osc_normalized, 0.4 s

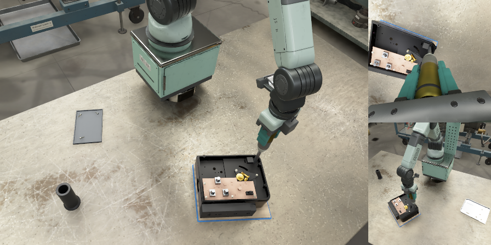R 473 -15 219, -1 8 -100, 0 100 8, 34. Camera 662 -489 829, -46 40 -80, 57 82 8

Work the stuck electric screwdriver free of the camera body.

[-0.005, 0.000, -0.037, 0.000, 0.000, 0.000, 0.50]
